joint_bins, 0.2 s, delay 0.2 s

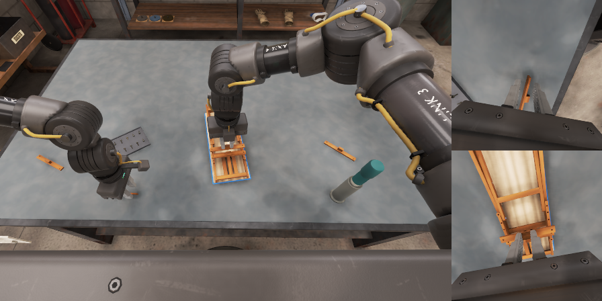R joints 92 -3 -114 83 -66 5 -11, 501 -5 71, -1 -1 -100, 14 -99 0, 17. L joints 89 44 -124 129 -62 -21 -103, 359 293 33, 0 0 -100, -100 6 0, 26. Torso joints 724. Base. Head 0 58. Camera 119 0 645, 53 0 -85, 0 -100 0

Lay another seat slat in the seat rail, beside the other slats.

126 128 127 128 129 126 127 21 125 128 128 126 130 126 126 60 128 128 128 128 128 128
